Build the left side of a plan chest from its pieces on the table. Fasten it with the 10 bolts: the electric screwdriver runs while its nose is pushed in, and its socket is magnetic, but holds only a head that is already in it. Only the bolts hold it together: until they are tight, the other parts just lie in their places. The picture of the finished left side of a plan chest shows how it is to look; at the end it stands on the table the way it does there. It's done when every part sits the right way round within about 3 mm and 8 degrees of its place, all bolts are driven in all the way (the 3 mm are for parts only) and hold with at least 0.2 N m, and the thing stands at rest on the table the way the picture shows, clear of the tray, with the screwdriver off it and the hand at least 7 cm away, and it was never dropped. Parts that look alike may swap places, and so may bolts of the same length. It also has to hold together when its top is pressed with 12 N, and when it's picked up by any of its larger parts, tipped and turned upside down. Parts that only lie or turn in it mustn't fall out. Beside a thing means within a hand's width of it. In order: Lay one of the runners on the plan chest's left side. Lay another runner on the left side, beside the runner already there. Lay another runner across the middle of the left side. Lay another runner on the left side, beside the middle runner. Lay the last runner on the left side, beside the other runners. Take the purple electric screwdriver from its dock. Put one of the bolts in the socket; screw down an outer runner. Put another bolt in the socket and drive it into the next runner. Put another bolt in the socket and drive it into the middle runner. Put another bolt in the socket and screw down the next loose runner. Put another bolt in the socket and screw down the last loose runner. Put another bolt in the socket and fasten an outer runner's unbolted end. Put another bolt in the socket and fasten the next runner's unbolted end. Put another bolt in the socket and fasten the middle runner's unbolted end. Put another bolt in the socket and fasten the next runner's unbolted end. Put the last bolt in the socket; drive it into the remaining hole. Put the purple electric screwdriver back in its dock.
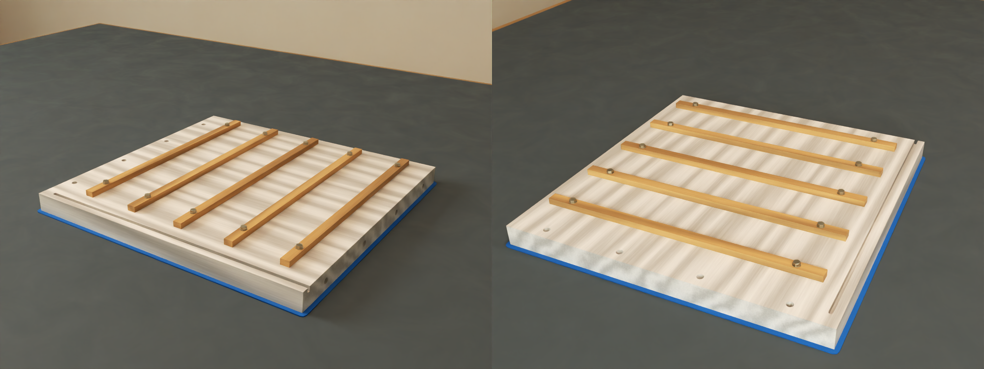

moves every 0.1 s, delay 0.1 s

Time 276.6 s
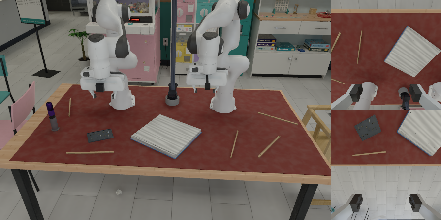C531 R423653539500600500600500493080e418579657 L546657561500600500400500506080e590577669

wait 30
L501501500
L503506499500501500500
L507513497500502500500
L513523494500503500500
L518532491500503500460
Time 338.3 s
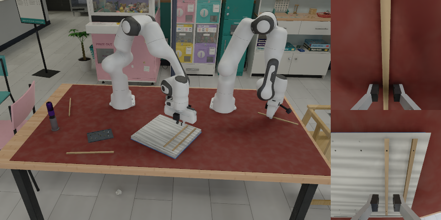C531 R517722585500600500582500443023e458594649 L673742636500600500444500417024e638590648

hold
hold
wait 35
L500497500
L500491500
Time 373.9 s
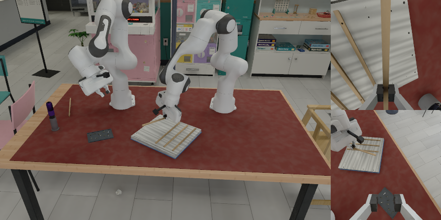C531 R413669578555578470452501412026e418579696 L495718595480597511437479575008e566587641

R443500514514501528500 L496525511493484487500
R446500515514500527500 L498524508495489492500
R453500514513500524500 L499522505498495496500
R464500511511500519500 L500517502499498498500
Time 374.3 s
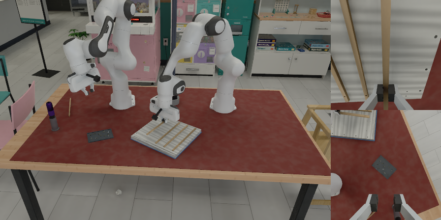C531 R390669583522597488452500412026e423579693 L494729600498600500419499558008e555592645

R475500508508500514500 L501512500
R486501505504500509500 L500506500
R494500502
hold
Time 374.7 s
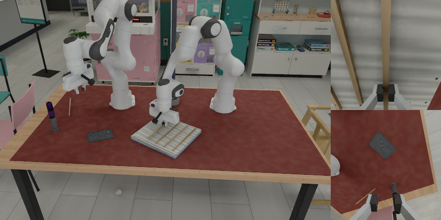C531 R379669587502600500452500412026e426578690 L494734600500600499417501557008e551595644

hold
hold
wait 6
L500501500
hold
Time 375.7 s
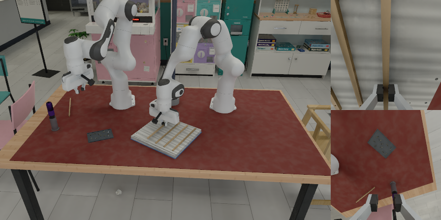C531 R378669587500600500452500412026e426578690 L494734600500600499418500557008e551595644

hold
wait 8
L500503500
L499506501
L500506501
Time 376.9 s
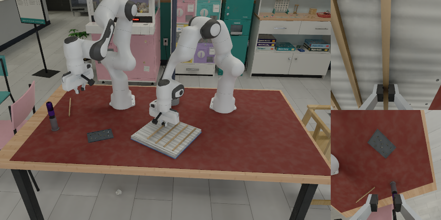C531 R378669587500600500452500412026e426578690 L493735600500600499417501557008e550595644

L500504500
hold
L501503500
L501502500
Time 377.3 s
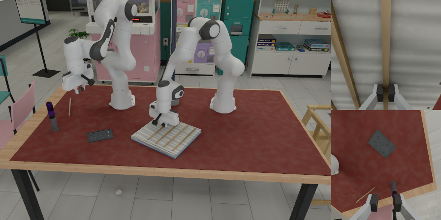C531 R378669587500600500452500412026e426578690 L493736600500600499417501556008e549596643

L501502500
L501502499
L502502499
L501502499
L501501499
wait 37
L501501499500500500516
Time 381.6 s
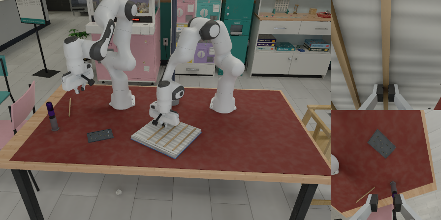C531 R378669587500600500452500412026e426578690 L494737600500600499418500557008e549596643

hold
hold
hold
hold
R496502502500501500500 L499495500e501497505
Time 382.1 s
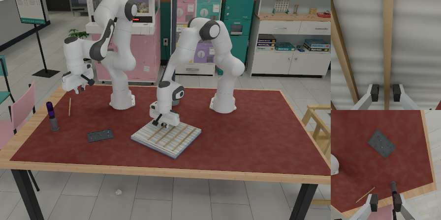C531 R378669587500600500452500412026e426578690 L494737600500600499418500557024e549596643

R490504505500502500500 L499488500
R481509511500505500500 L499479500
R473512517500507500503 L500473500
R465515522500509500500 L499471500
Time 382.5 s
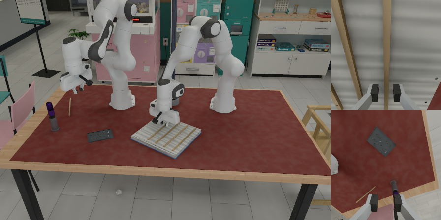C531 R374671589500600500449500414026e425578690 L494732600500600499418500557024e552594645

R461516525500510500500 L500474498
R459519528500511500495 L500484499
R459520529500512500500 L500494500
R459521530501511501500
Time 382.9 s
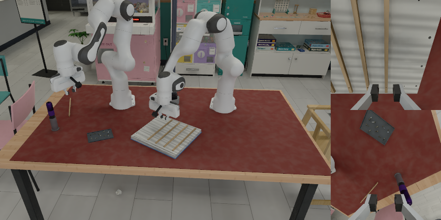C531 R358678600501600499437500423029e423578687 L494722599500600499418500557024e559588648

R460520531501511501500
R460519532500511501500
R460518533500511501500
R461518534500511500500
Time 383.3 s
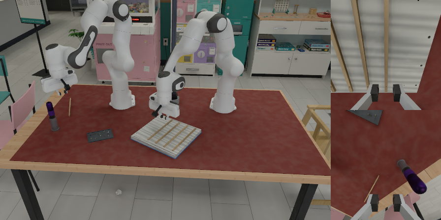C531 R341686613501600500425500434024e418577682 L494722600500600499418500557024e559588648

R462518535500511500500
R463518536500511501500
R465519536500511501500
R466519537501511501500
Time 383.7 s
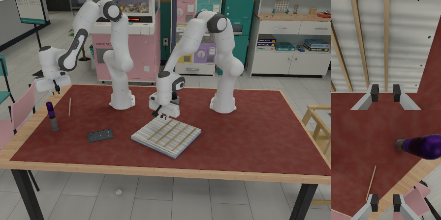C531 R324694628501600499415501447024e409577677 L494722600500600499418500557024e559588648

R466519538501511501500
R468518539500510501500
R469519539500510501500
R472522535500510501500
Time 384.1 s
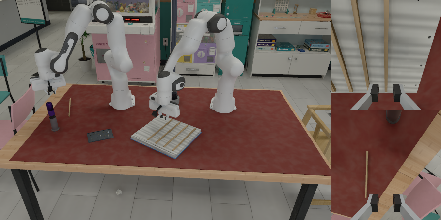C531 R310702644501600500408500461024e398579672 L494722600500600499418500557024e559588648

R477527531500508500500
R484529523501506500500
R489530515501504501500
R495525506
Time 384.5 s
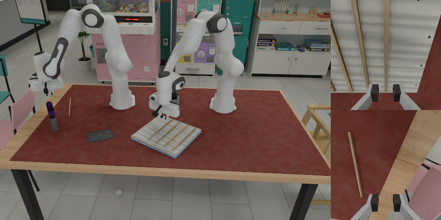C531 R300713658501600500404501473024e386584666 L494722600500600499418500557024e559588648

R498518501
R499509499
R500504500500500500500
hold
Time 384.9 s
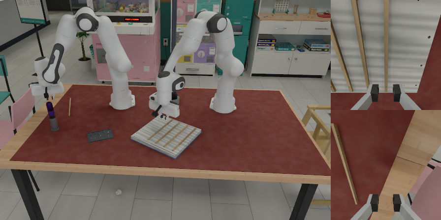C531 R299721659500600500403500474024e379588663 L494722600500600499418500557024e559588648

hold
hold
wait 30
R501502500
R504506500
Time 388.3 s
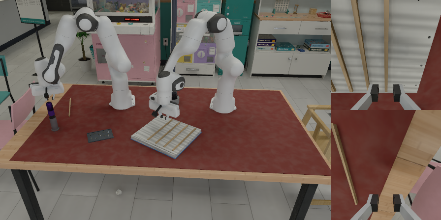C531 R299721659500600500403500474024e379588663 L494722600500600499418500557024e559588648

R508510501
R510513501
R511514501
R510513501
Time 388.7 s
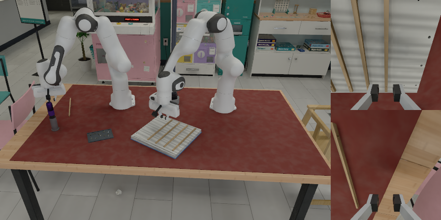C531 R302725659500600500403500474024e378589662 L494722600500600499418500557024e559588648

R506508500
R502504500
hold
hold
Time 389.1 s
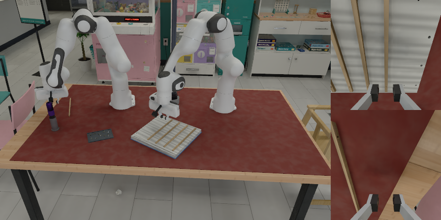C531 R305729659500600500403500474024e376590661 L494722600500600499418500557024e559588648

hold
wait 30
R502500500
R507499498
R514498496
